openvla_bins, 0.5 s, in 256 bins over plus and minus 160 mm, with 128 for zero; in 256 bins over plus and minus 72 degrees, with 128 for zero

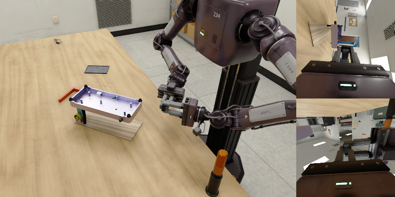R 66 31 950, -36 56 -74, 93 22 -28, 13. L 73 34 945, -94 -21 28, 0 -80 -60, 28. Base. Camera 782, 0 -80 -60

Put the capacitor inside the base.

128 128 128 128 128 128 0 128 128 128 128 128 128 106 128 128 128
